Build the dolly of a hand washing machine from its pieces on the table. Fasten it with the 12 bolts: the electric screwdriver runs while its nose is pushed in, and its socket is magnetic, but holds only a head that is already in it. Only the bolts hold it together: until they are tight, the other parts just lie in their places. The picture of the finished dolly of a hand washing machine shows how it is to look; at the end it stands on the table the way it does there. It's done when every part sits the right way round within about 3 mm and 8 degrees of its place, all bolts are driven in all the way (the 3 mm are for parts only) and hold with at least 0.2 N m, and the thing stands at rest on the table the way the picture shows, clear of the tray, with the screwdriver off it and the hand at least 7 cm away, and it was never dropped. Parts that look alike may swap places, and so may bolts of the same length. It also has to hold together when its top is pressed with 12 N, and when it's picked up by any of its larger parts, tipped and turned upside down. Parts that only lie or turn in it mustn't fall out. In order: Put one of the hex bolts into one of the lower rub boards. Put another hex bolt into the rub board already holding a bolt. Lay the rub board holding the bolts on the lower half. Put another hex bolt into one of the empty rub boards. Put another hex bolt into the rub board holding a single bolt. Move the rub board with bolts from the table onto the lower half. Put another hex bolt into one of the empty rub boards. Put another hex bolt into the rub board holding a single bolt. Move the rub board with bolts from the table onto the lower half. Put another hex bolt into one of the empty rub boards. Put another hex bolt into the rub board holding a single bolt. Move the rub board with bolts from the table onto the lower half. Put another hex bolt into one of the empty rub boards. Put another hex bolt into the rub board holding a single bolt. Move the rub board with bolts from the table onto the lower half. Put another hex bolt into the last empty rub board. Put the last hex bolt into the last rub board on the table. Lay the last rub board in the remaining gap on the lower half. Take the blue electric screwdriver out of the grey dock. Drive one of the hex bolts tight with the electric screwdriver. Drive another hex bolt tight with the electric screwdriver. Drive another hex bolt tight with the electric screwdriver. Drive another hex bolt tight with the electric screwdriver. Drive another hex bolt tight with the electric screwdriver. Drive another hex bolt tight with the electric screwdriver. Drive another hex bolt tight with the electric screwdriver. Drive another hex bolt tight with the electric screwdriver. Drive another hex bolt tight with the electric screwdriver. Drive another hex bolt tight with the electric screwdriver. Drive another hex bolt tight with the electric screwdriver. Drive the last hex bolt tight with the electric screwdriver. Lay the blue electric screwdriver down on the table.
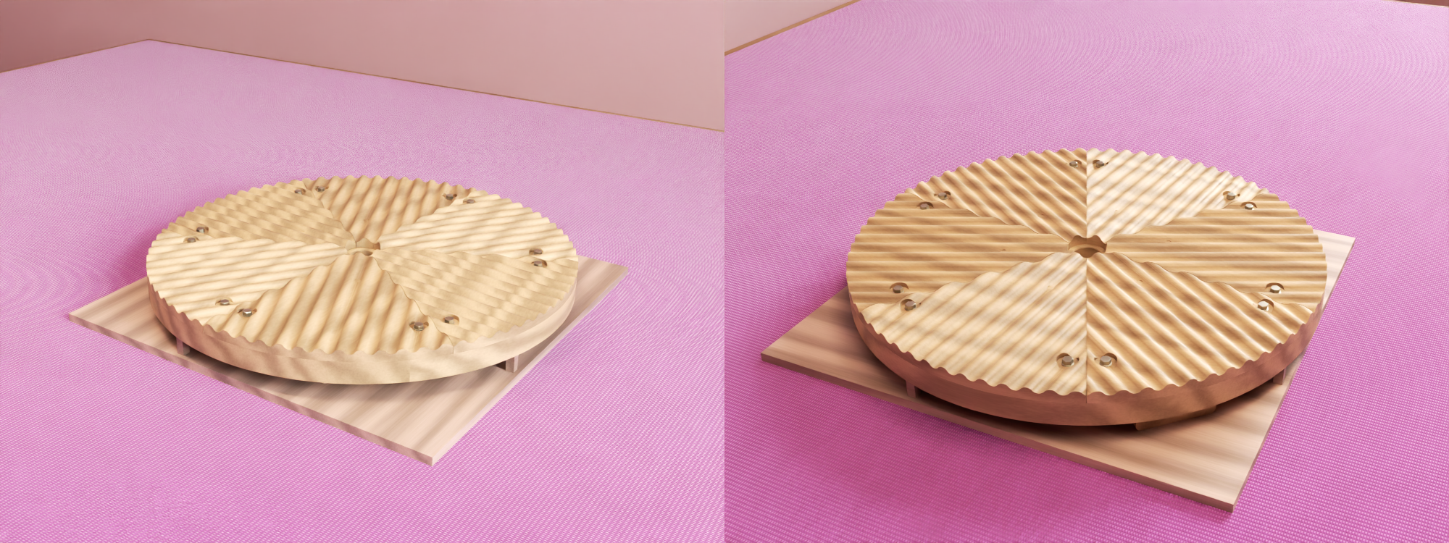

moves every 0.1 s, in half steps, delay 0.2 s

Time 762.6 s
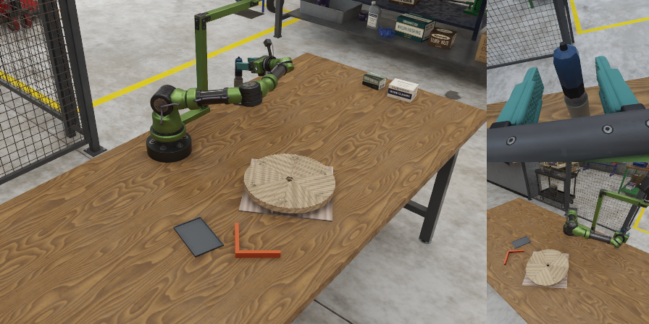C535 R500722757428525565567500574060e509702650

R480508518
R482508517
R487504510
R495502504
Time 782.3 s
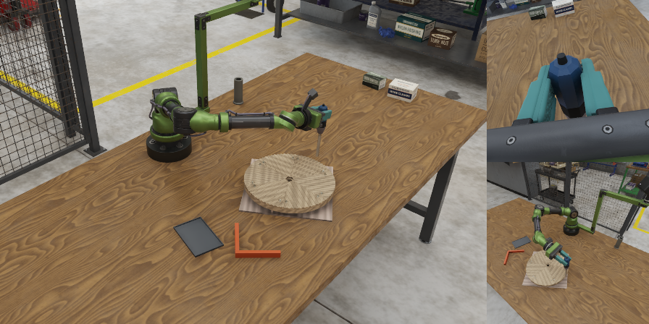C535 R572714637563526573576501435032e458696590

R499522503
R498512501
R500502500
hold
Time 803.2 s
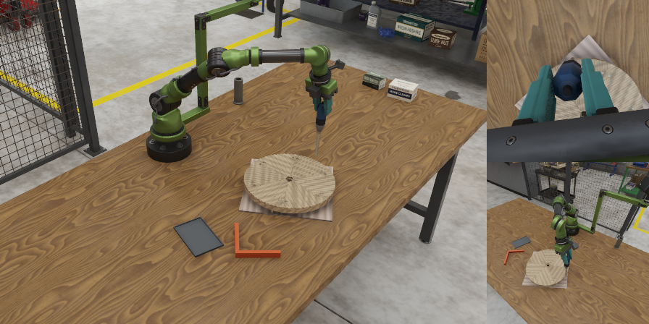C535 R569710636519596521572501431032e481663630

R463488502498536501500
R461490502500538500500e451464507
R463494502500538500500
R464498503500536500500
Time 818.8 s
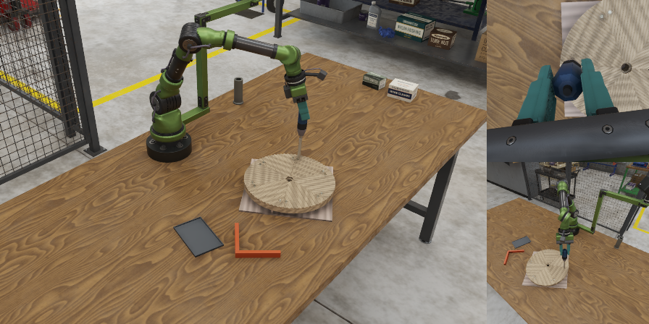C535 R555714633530596501500501400032e461647636

R500510500
R500510500
hold
hold
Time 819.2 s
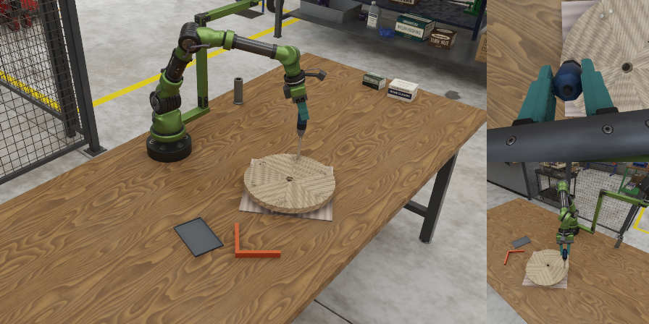C535 R554715633530596501500501400032e461647636

R500506500499500498500
hold
hold
hold
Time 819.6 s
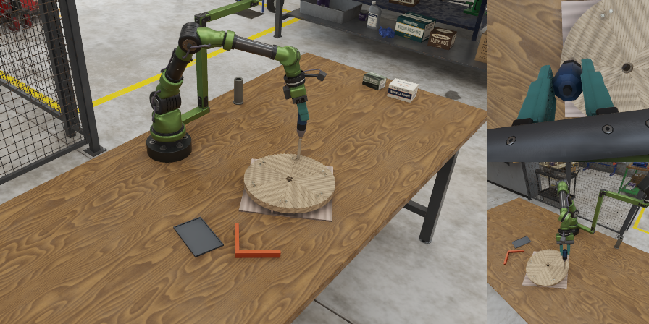C535 R554715633530595501500501400032e461647636

hold
hold
hold
hold
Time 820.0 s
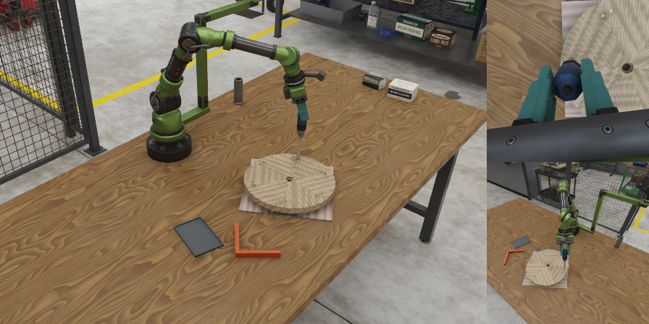C535 R554715633530595501500501400032e461647636

hold
hold
hold
hold
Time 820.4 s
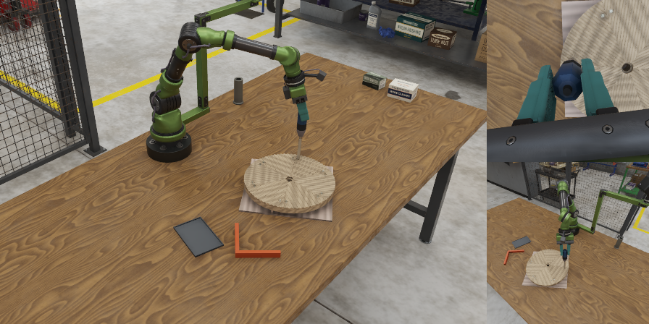C535 R554715633530595501500501400032e461647636

hold
R499508498
R499510498
R499510498
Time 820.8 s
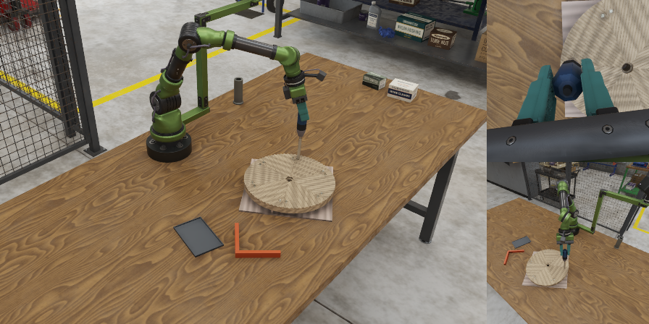C535 R554715633530595501500501400032e461647636

R500510500
R502510499
R502512499
hold
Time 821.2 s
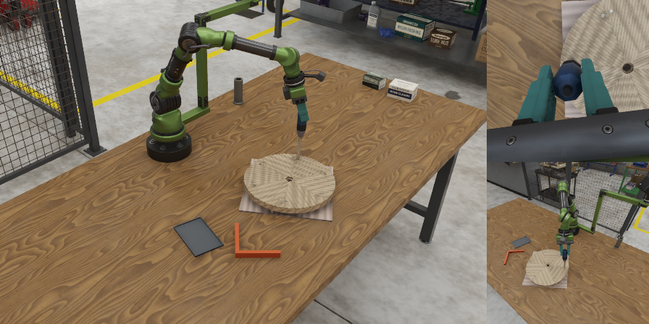C535 R554716633530595501500501400032e461647636

R499510498
R499510498
hold
hold
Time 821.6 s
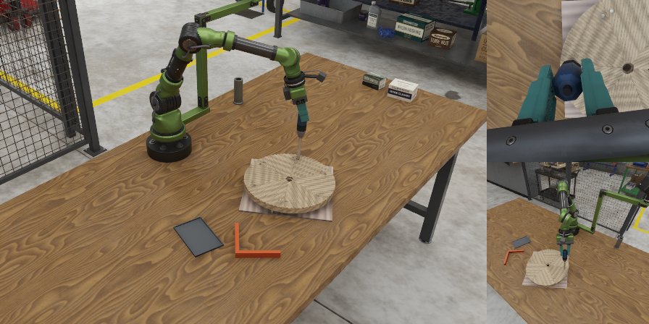C535 R554716633530595501500501400032e461647636

R499512498
hold
hold
hold
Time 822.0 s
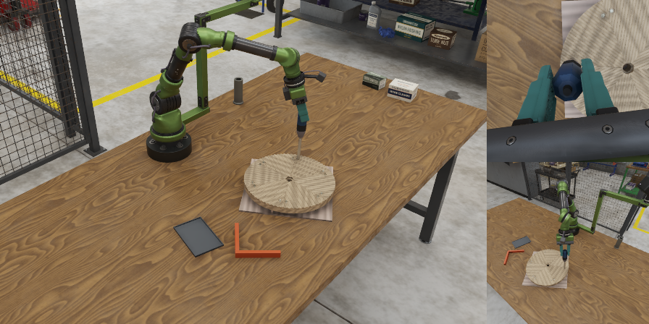C535 R554716633530595501500501400032e461647636

hold
hold
R500512500
hold
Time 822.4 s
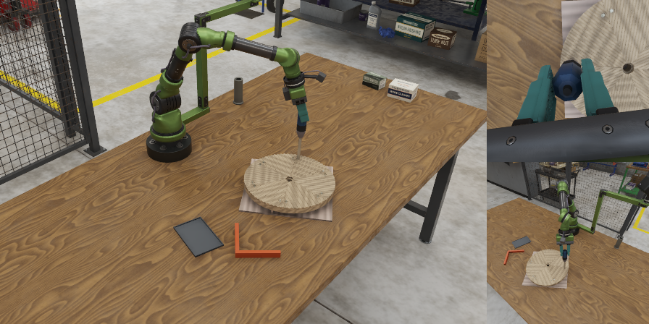C535 R554716633530595501500501400032e461647636

hold
R501512497
hold
R499514498
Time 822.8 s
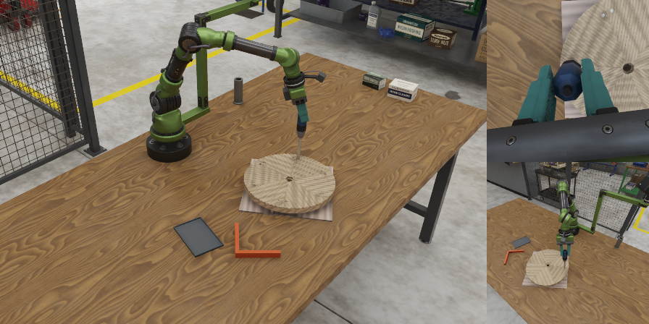C535 R554717633530595501500501400032e461647636

hold
hold
hold
hold
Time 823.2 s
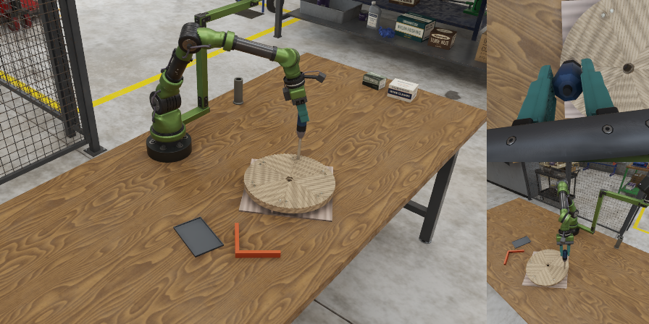C535 R554717633530595501500501400032e461647636

hold
hold
hold
hold
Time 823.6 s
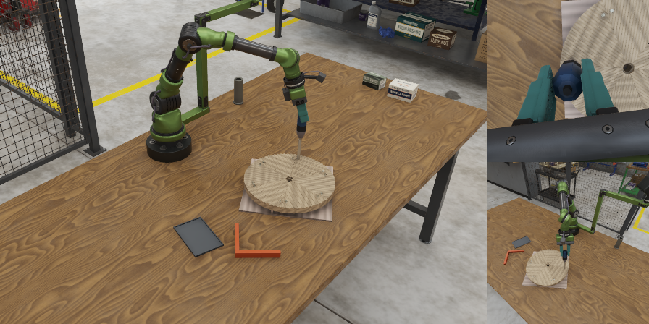C535 R554717633530595501500501400032e461647636

hold
R499514498
hold
hold
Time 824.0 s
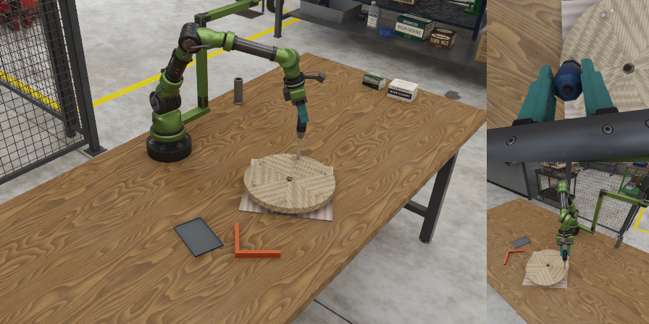C535 R554717633530595501500501400032e461647636

hold
hold
hold
hold
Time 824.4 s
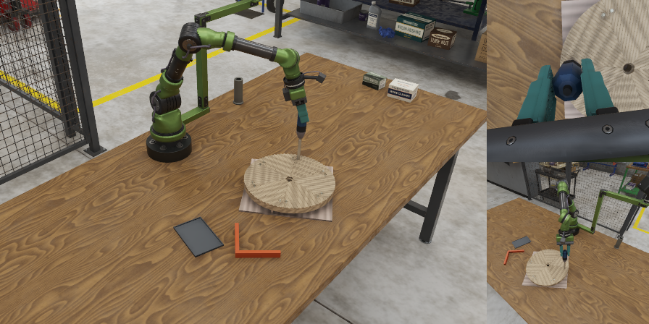C535 R554717633530595501500501400032e461647636

hold
hold
R501512497
hold
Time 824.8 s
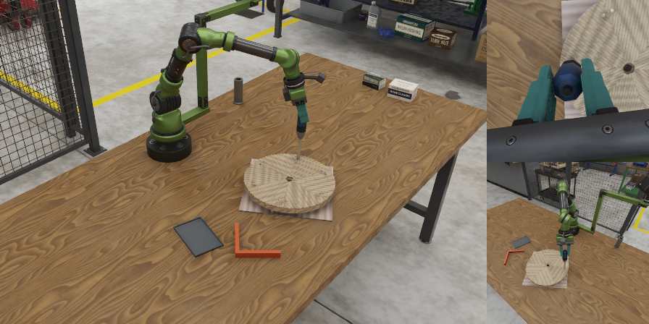C535 R554717633530595501501501400032e461647636

hold
hold
hold
Re520480610
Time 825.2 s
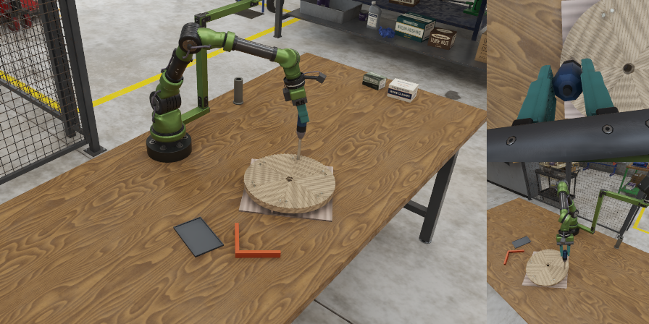C535 R554717633530595501500501400032e461648636

hold
hold
hold
hold
